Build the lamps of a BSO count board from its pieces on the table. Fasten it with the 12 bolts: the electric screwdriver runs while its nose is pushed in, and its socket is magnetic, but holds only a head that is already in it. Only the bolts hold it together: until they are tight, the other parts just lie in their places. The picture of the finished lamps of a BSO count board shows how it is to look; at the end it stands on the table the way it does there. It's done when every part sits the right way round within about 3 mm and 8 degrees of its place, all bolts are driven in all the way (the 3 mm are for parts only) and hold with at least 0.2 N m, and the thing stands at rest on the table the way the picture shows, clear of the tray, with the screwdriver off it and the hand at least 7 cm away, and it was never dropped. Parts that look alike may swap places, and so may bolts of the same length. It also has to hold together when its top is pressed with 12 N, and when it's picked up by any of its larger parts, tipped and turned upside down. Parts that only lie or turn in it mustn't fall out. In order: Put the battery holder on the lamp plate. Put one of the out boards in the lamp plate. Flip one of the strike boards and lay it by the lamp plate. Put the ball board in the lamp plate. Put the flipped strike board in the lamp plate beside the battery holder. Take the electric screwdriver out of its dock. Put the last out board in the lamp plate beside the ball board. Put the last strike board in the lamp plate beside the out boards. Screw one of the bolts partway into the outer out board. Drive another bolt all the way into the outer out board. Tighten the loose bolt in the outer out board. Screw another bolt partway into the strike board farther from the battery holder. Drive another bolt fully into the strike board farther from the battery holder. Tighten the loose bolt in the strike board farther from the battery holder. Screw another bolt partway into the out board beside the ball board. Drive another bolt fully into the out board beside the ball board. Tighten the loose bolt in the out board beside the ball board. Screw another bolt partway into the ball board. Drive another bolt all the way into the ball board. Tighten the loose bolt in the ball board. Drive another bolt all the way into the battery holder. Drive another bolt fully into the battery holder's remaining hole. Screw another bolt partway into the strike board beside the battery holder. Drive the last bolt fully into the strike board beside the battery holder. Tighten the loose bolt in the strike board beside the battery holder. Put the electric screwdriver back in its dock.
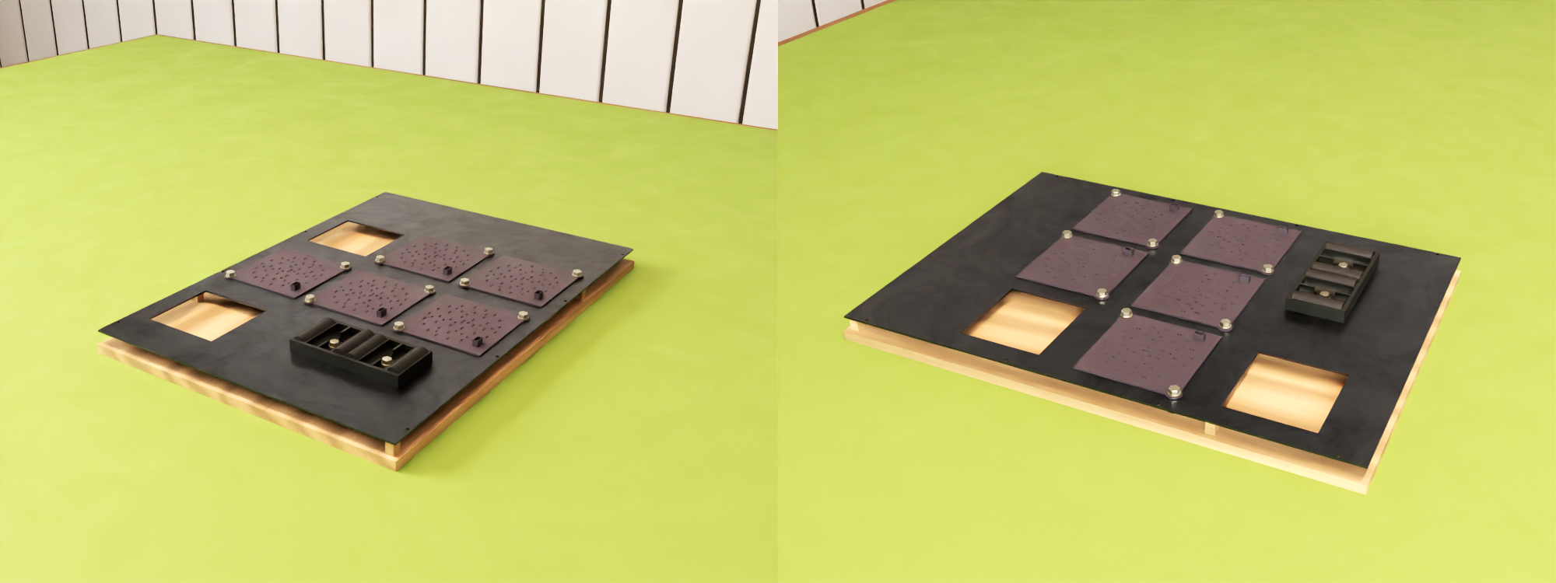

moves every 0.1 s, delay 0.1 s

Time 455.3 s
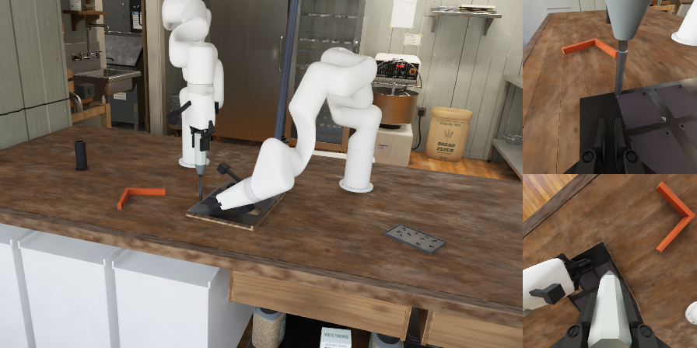C520 R455596569500600500435501576034e435508671 L468640556430554546555500583012e560534587

hold
hold
hold
hold
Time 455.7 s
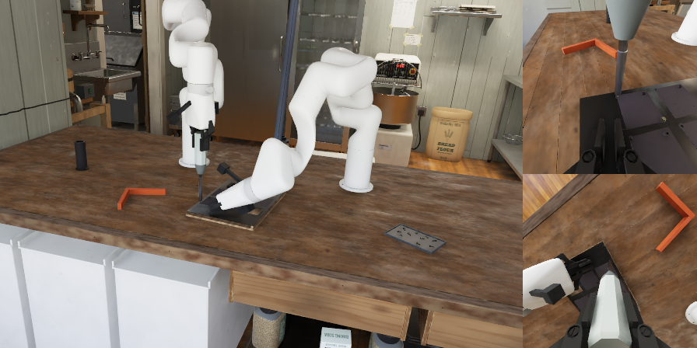C520 R455596569500600500435501576034e435508671 L468640556430554546555500583012e560534587

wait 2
R500499500
R500498500
R500497500
hold
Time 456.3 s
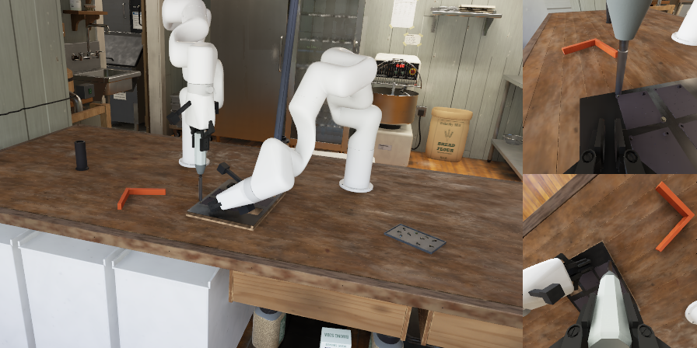C520 R455596569500600500435500576034e435508671 L468640556430554546555500583012e560534587

R501498500
hold
R500499500
hold
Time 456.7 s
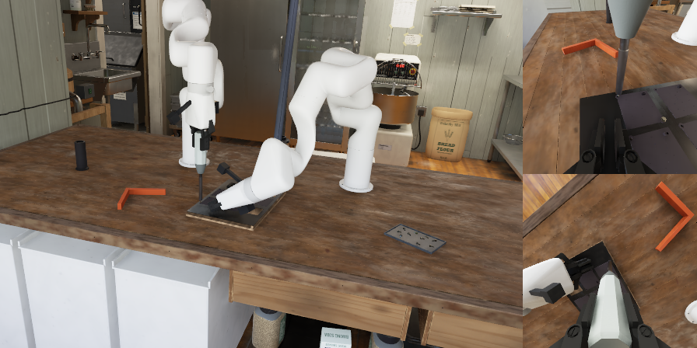C520 R455596569500600500435500576034e435508671 L468640556430554546555500583012e560534587

hold
R500499500
hold
R500500500
